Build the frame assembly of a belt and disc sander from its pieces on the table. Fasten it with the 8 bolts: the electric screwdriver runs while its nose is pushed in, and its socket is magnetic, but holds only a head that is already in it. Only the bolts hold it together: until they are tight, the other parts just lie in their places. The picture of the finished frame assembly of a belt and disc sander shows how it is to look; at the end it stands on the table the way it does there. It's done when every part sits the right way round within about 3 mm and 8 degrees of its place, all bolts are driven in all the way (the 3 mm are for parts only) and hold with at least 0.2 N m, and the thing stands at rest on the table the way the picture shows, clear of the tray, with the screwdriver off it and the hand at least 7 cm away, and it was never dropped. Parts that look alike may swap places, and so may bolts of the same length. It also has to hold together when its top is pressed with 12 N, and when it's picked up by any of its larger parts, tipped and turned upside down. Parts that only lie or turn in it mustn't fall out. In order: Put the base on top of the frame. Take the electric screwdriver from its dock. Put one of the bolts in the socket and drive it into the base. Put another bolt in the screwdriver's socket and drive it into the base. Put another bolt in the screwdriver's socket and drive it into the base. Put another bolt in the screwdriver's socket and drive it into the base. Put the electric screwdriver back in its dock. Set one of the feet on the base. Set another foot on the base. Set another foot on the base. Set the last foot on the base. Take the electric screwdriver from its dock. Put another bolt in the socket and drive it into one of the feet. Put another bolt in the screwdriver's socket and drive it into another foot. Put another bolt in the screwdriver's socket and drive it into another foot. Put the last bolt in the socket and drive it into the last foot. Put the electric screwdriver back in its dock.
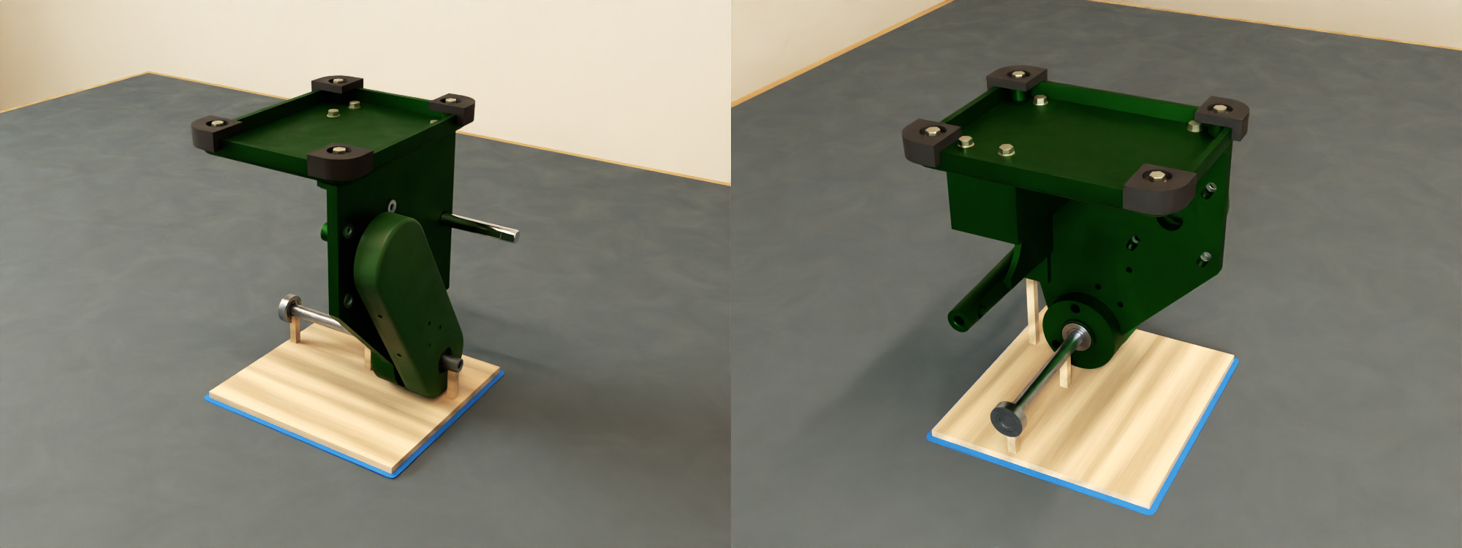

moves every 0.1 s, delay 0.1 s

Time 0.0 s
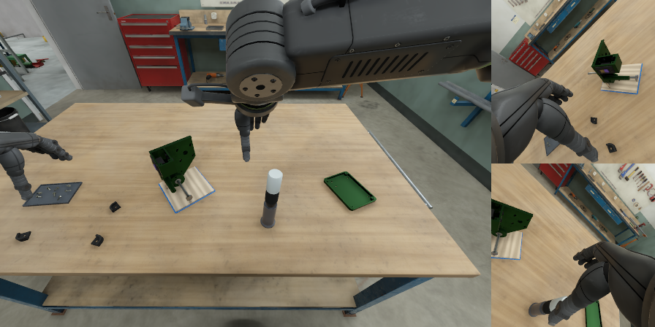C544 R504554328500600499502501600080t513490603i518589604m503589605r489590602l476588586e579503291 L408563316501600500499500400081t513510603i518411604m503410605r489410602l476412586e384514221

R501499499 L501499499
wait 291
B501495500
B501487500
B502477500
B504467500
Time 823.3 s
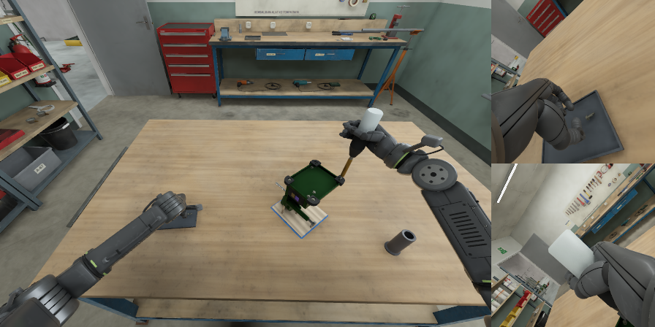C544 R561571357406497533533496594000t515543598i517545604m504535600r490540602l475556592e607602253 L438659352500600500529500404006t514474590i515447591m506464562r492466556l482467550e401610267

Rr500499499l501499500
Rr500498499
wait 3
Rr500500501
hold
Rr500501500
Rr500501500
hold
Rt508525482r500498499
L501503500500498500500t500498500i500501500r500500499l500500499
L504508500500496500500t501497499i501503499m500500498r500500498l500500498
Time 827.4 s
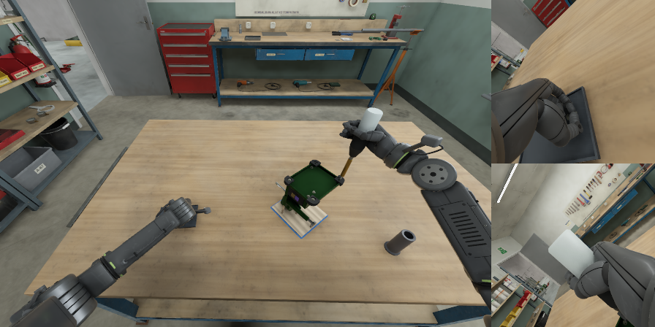C544 R561571358406497533533496594000t515543598i517545604m504535600r489540602l476556592e607602253 L441668353500600501537501407000t515466589i516454589m506463555r492467549l482467545e407614268

Ll500499499
Lt500496499m500499499l500499499
Lr500499499
Lm500499499l500499499
hold
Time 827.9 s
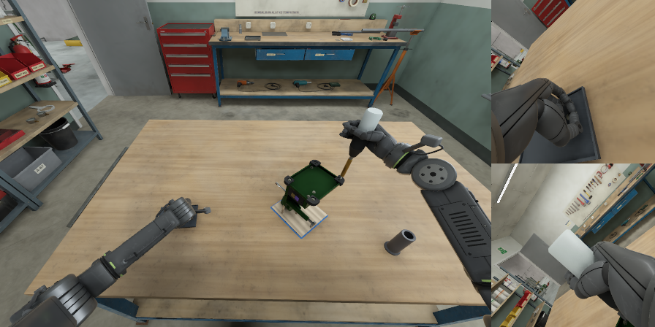C544 R561571358406497533533496594000t515543598i517545604m504535600r489540602l476556592e607602253 L441668353500600501537501407000t515466589i516454590m506462553r492465547l482465543e407614268

Lr499499499
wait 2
Lr500499500
Le532526480
hold
L498502497t501495498i500505498
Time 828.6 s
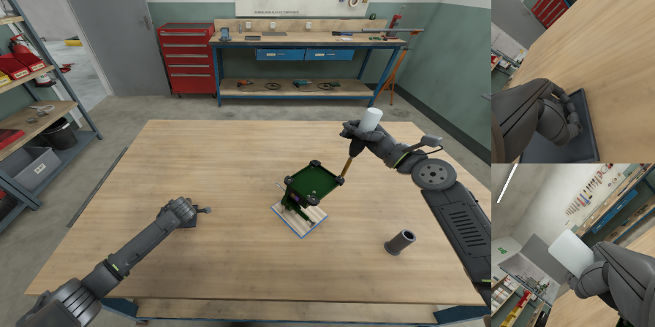C544 R561571358406497533533496594000t515543598i517545604m504535600r489540602l476556592e607602253 L442668353501600501537500407000t515466589i516454590m506462553r491464547l482465543e413619264

L498501497
L498499498
L498497498
L498494493500499500500
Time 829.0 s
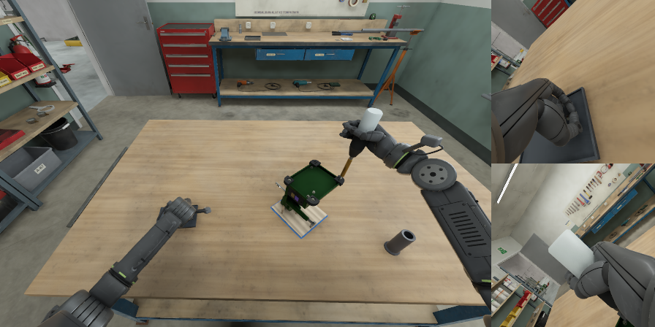C544 R561571358406497533533496594000t515543598i517545604m504535600r489540602l476556592e607602253 L441667353500600501537500407000t515466589i516454590m506462553r491464547l482465543e415620263

L498491486499498500500
L498491476499496500500
L498494467500494500500i501506497
L498498462500493500500
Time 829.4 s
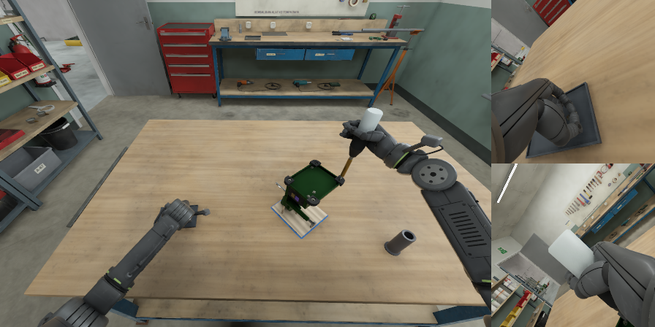C544 R561571357406497533533496594000t515543598i517545604m504535600r489540602l476556592e607602253 L441665347500600500540500408000t515466589i516454591m506462553r491464547l482465543e413621260

L498500460500493500500
L498500459500493500500i501505497
L499499459500493500500e505510465
L499500464500491500500e534520456
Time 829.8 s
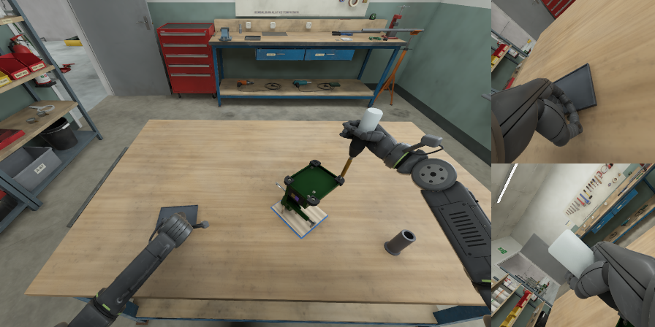C544 R561571358406497533533496594000t515543598i517545604m504535600r489540602l476556592e607602253 L441665334500600501547500412000t515466590i516454591m506462553r491464547l482465543e411623250

L498501470500489500500e551523456
L497504478499488501500e550517467
L497507485499489501500i501504498
L498510493t500498499i500502499e522505491
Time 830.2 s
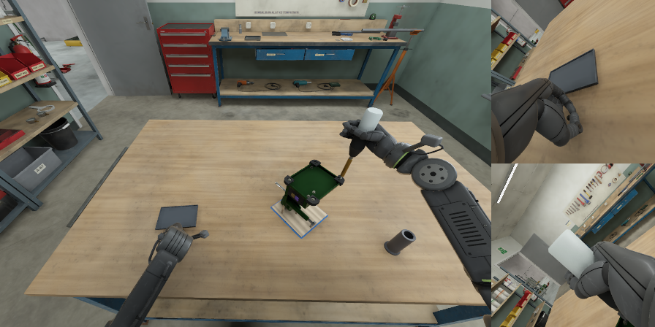C544 R562570358406497533533496594000t515543598i517545604m504535600r489540602l476556592e607602253 L440665325501600500558500419000t515466590i516454591m506462553r491464547l482465543e425629235

L498511496t500501500i500499500
L499508498
R499498498 L499504499
L499500499t500501500i500499500
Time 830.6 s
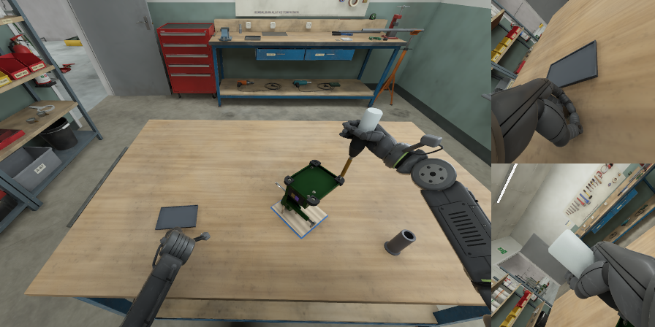C544 R561571358406497533533496594000t515543598i517545604m504535600r489540602l476556592e607602253 L440668324500600500561500420000t515467590i516454590m506462553r491464547l482465543e428630234

L499497499t500504500i499496500
L497491498t500508501i499493501m500501504r500502502l500501503
L495485497t500503501i500497501m500501506r500502503e512502495
L494483495t500503501i500497501m500502506r500502506l500502505e521503492
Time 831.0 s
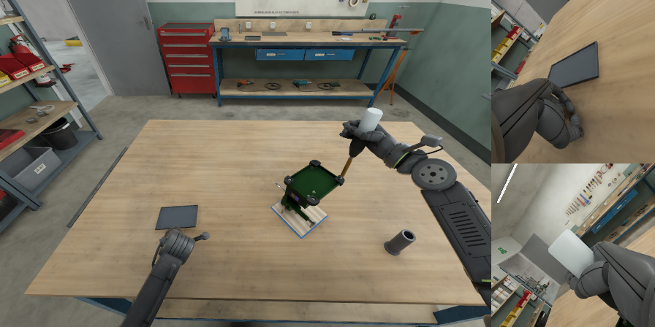C544 R561571358406497533533496594000t515543598i517545604m504535600r489540602l476556592e607602253 L439666324500600500561500420004t515473590i515448591m506463556r492465549l482466545e429630233

L493485493t500501500m500500505e524503490
Rt507525482 L494490495m499500504l500500502
Lr500500502l501500501
Lr500500502l501500502
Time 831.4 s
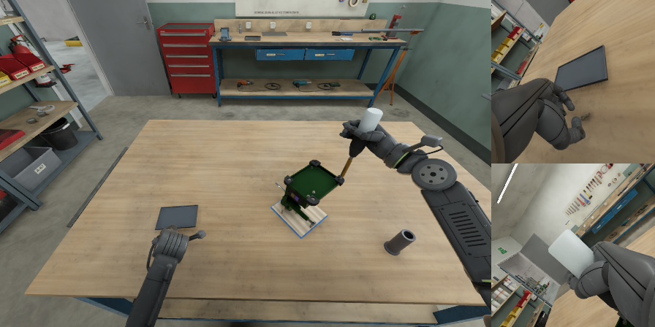C544 R561571358406497533533496594000t515543598i517545604m504535600r489540602l476556592e607602253 L438662323500600500560500420005t515473590i515447592m505464562r492466553l482467548e434631231

L498499499
hold
hold
hold
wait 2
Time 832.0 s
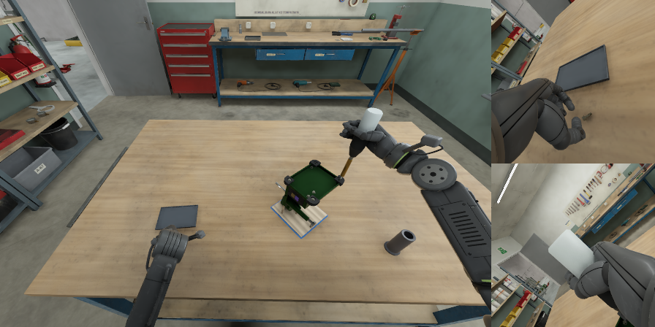C544 R561571358406497533533496594000t515543598i517545604m504535600r489540602l476556592e607602253 L438662322500600500561500420006t515474590i515447592m505464562r492466555l482467550e434631230

hold
Rr501500500
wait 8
R498500498500500499500t508525482
R498501498
R498502498501500499500
R498502498
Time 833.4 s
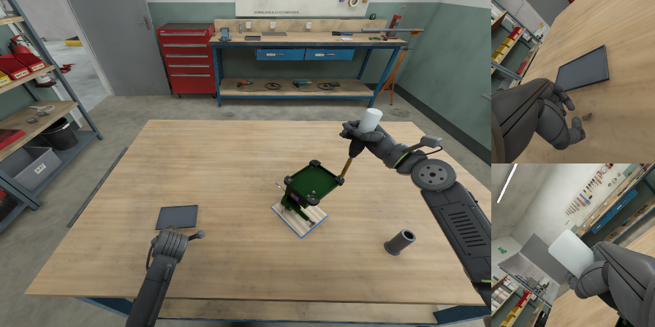C544 R561571358406497533533496594000t515543598i517545604m504535600r490540602l476556592e607602253 L438662322500600500561500420006t515474590i515447592m505464562r492466555l482467550e434631230

R498501498
Rr499500500
R498498498500500499500
hold
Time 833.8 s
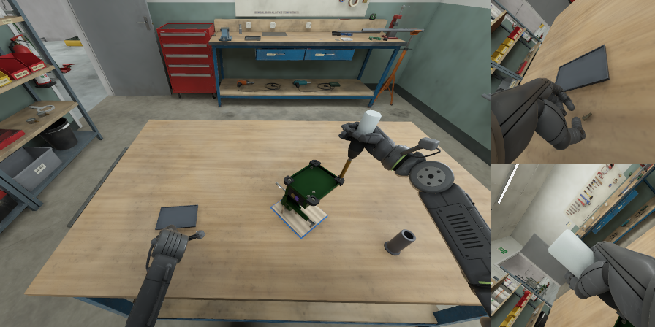C544 R561572357406497533533495594000t515543598i517545604m504535600r490540602l476556592e606603252 L438662322500600500561500420006t515474590i515447592m505464562r492466555l482467550e434631230

Rr500499500
hold
hold
Rr500501500
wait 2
Rr501498499
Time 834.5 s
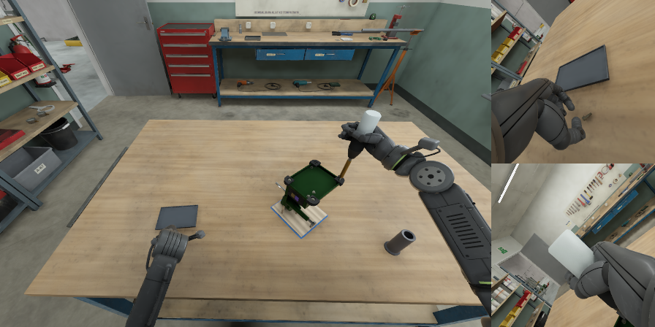C544 R561572357406497533533495594000t515543598i517545604m504535600r489541603l476556592e606603252 L438662322500600500561500420006t515474590i515447592m505464562r492466555l482467550e434631230

Rt508526481m500499499r501497499
hold
Rm500499500r500500501
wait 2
R499499499r500499499
R498499499
R498500500
R498500499r500499500
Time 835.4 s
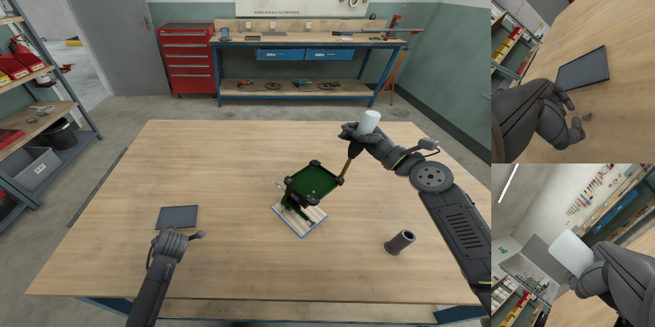C544 R561572358406497533533495594000t515543598i517545604m504535600r490540602l476556592e606603253 L438662322500600500561500420006t515474590i515447592m505464562r492466555l482467550e434631230

R498500499
R498501498
hold
R499501498
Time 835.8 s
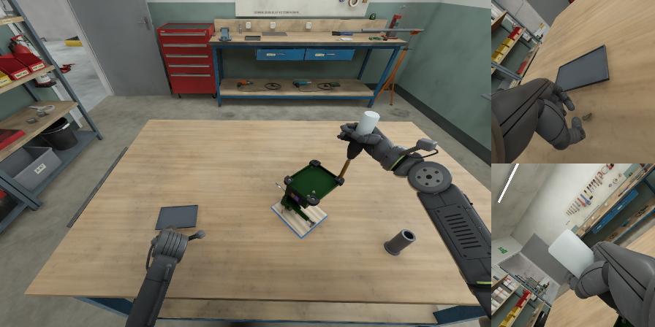C544 R561573358406497533533495594000t515543598i517545604m504535600r490540603l476556592e606603252 L438662322500600500561500420006t515474590i515447592m505464562r492466555l482467550e434631230

hold
R499499499t508526482
R499498499500500499500
hold
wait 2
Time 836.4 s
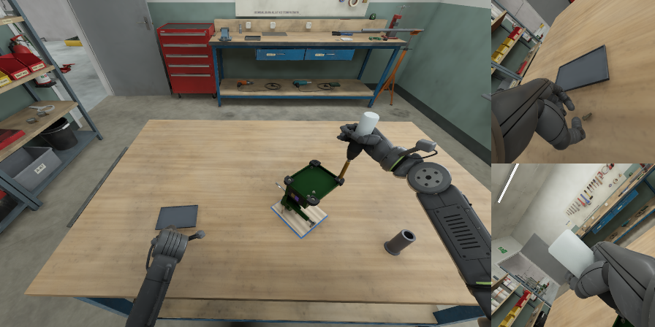C544 R561573358406498533533495594000t515543599i517545604m504535600r490540603l476556592e605603252 L438662322500600500561500420006t515474590i515447592m505464562r492466555l482467550e434631230

R498499498
R495499499500500498500
R493500500500500496500
R491501500499500495500
R490501500499500494500
R490502500499500495500
